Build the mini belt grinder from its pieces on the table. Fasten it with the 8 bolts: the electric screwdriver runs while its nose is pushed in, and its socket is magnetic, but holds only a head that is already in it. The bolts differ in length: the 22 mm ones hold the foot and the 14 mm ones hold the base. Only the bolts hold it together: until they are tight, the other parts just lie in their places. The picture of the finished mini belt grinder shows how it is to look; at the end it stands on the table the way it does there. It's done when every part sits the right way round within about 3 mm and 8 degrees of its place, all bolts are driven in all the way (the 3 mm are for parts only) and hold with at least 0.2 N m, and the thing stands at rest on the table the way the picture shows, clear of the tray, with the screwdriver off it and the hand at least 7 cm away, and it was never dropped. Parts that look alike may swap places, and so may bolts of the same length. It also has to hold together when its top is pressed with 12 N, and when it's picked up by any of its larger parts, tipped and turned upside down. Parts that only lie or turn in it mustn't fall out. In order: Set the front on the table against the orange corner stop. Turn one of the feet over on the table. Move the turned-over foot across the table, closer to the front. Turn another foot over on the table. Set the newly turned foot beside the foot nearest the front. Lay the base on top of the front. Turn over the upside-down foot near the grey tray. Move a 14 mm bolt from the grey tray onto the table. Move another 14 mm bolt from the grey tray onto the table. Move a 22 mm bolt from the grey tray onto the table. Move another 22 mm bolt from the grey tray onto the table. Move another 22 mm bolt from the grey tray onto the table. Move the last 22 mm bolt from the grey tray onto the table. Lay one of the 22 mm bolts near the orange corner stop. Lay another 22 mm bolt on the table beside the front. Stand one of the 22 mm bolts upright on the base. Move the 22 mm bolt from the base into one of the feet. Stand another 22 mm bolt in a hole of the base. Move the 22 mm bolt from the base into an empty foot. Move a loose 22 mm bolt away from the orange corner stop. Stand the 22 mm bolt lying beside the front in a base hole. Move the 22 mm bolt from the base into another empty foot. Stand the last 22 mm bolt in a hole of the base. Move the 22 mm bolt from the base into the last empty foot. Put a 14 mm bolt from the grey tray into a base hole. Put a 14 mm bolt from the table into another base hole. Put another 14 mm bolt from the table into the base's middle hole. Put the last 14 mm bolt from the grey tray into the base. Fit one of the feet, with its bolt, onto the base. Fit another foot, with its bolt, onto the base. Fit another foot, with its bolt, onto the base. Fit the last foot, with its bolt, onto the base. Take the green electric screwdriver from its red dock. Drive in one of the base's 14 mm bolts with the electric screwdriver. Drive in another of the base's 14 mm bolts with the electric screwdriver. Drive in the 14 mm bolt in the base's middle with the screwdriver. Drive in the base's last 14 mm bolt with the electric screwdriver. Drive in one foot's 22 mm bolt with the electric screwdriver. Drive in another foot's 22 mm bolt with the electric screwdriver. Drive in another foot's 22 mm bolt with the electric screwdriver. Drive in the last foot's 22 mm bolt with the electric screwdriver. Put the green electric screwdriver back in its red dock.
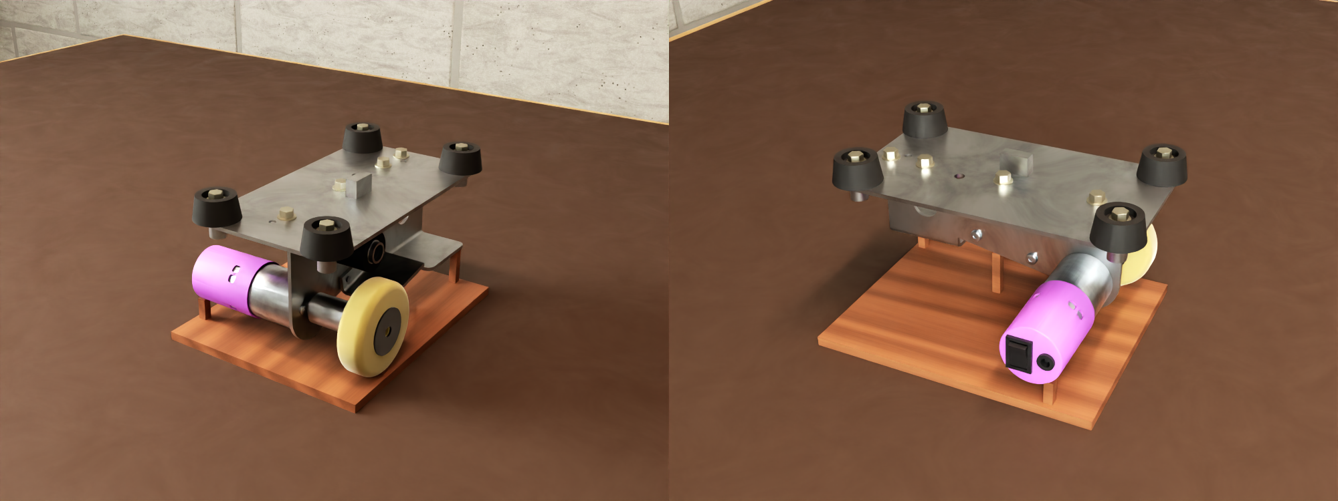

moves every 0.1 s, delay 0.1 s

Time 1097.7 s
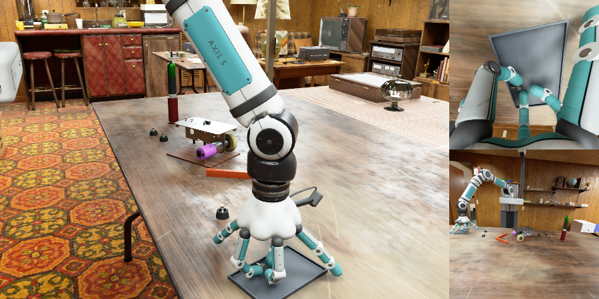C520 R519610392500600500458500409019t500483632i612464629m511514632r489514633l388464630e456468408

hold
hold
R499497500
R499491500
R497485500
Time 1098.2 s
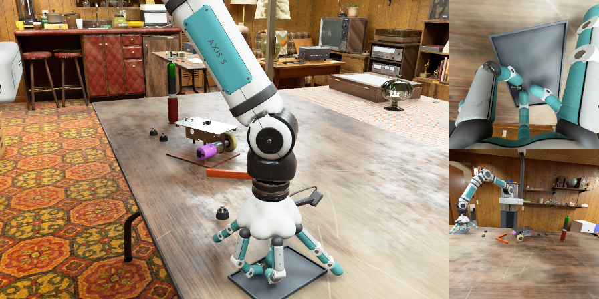C520 R519609392500600500458500409019t500483632i613463630m511514632r489514633l387464629e456467408

R490483498
R483484495
R479484494
R479485494
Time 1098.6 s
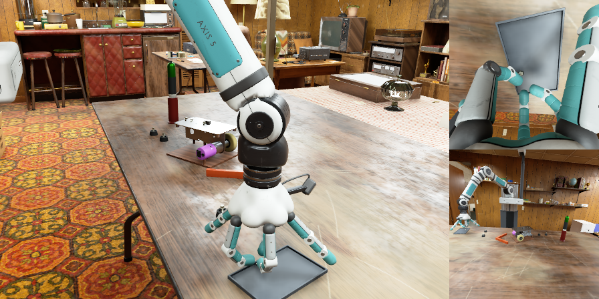C520 R515603391500600500458500409019t500483632i613464630m511514632r489514633l387464629e454461407

R482489494
R487493495
R493496498
hold
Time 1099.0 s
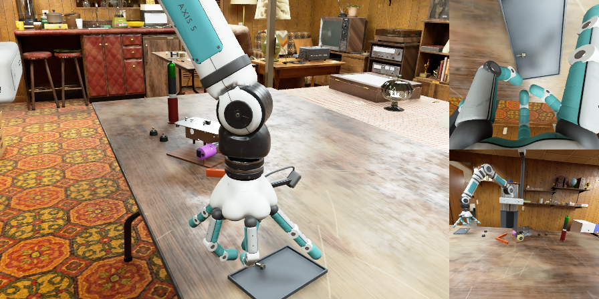C520 R508599388500600500458500409019t500483632i612464630m511514632r489514633l387464629e450454406

hold
hold
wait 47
R503502502500501500500
R509505505500503500500
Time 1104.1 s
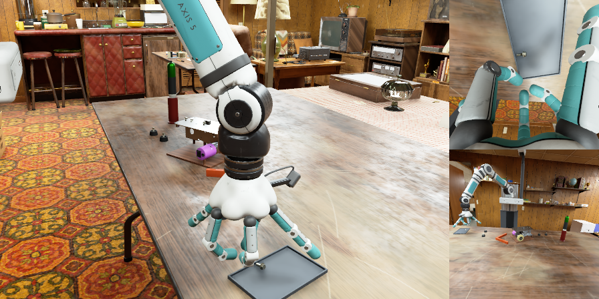C520 R508599388500600500458500409019t500483632i612464630m511514632r489514633l387464629e450454406

R515508508500504500500
R518510509500505500500
R518511508500506500500
R515512506500505499500
